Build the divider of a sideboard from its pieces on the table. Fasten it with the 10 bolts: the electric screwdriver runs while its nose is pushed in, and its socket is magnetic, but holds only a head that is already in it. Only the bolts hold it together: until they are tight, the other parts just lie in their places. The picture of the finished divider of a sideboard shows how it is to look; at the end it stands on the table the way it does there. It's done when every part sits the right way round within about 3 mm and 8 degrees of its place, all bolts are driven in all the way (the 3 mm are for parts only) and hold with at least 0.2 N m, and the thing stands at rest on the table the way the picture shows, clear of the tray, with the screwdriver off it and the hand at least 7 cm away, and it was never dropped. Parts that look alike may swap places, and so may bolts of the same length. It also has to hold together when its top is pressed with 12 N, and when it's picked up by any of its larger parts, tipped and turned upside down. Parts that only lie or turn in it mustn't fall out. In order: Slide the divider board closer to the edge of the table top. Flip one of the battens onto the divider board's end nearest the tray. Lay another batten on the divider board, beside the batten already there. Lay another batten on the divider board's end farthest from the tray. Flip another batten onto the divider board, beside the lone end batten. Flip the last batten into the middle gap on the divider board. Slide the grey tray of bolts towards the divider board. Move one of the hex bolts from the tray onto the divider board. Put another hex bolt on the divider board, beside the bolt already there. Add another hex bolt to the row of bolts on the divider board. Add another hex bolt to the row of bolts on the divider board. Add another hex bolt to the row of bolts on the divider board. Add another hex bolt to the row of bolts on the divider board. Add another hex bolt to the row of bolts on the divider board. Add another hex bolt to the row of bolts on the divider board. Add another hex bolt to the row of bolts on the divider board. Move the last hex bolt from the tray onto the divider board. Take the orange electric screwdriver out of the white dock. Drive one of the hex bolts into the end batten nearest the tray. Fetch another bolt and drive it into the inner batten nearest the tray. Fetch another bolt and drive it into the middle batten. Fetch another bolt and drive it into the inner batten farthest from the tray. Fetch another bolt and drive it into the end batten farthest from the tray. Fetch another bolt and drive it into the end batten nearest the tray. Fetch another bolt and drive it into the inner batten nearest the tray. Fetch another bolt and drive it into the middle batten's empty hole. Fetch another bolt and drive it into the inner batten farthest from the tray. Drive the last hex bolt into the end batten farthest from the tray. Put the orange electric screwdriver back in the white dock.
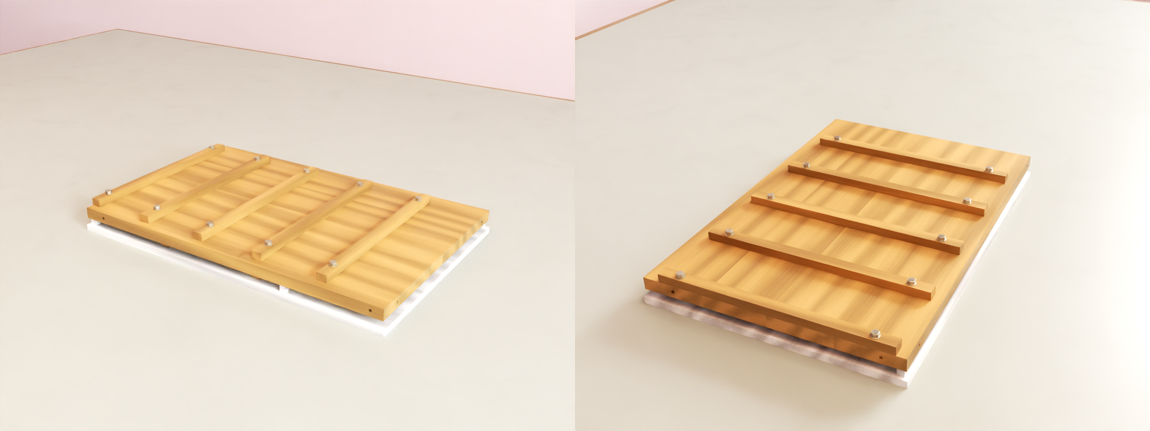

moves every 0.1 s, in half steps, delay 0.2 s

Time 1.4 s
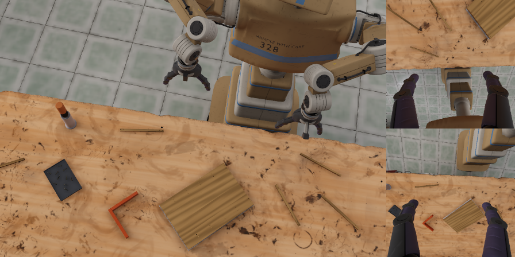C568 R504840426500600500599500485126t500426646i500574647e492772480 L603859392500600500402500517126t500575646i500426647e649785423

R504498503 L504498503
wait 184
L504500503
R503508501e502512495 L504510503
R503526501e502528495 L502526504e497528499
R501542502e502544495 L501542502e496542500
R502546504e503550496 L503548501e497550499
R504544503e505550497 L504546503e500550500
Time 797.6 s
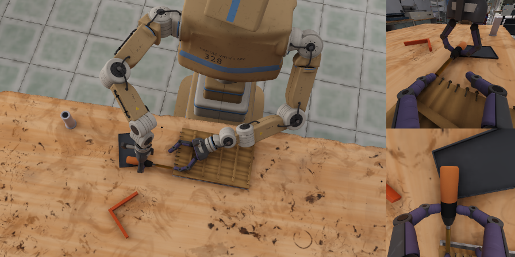C568 R462931384496599486521515597024t500477632i500517629e443840437 L491928386410535473472501596060t500539646i500462646e609901423

Le488528522
R504494503
R506494504
R507494501
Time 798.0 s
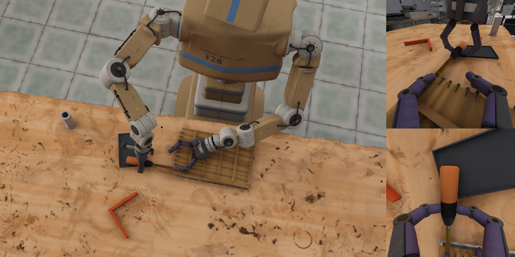C568 R462932384496599486521515597024t500477632i500517629e443840437 L491928386410535473472501596060t500539646i500462646e609904425

R505496502
R505494502
R508494503
hold
R511494499
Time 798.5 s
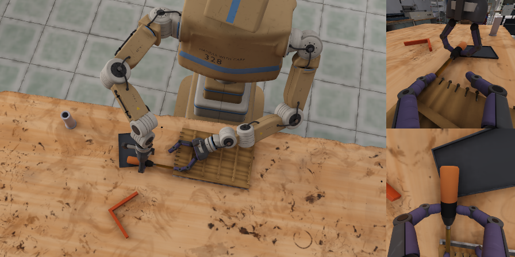C568 R463931384496599486521515597024t500477632i500517629e443840437 L491928386410535473472501596060t500539646i500462646e608905426

R513496498 Li500500501
hold
R511496499
R513496498
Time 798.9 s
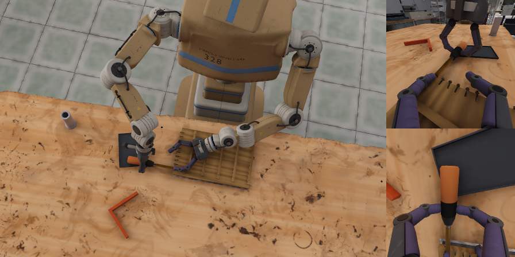C568 R463931384496599486521514597024t500477632i500517629e444840437 L491928386410535473472501596060t500539646i500462647e608905426

hold
Li500502500
R507494501
R504492503 Li500504499
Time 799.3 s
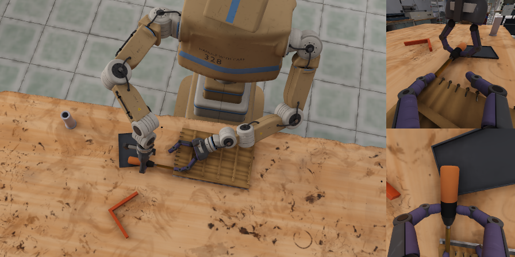C568 R464932383496599486521514597024t500477632i500517629e444840437 L491928386410535473472501596062t500539646i500460647e608905426

R497502508t500518490i500488499
R493504508t500508497i500500509 L503500501
Rt500503500i500506512 L502496504
Rt500502501i500507512 L501492502
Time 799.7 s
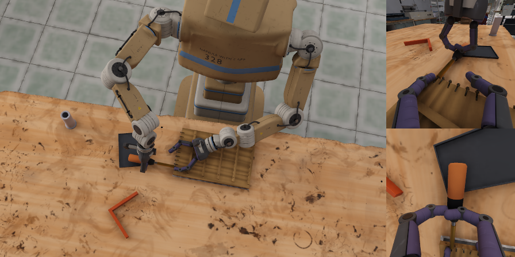C568 R464930383496599485520515597000t500488626i500497615e444839437 L492928386410535473472501596061t500539646i500461647e608905426

R492506506t500504499i500506511 L500488500500500500500
R489508505t500496501i500519511 L501484497
R486510507t500496501i500523512 L501484497
R501498502500500500500i500527513 L500502504
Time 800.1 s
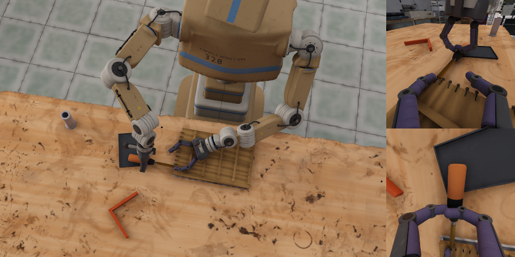C568 R464929383497599486520515597000t500487630i500497619e443839437 L492927386410536473472501596059t500539646i500462647e608905426

Rt500499500i500525513 L498508505
Ri500523512
R503508505i500522513
Ri500521513
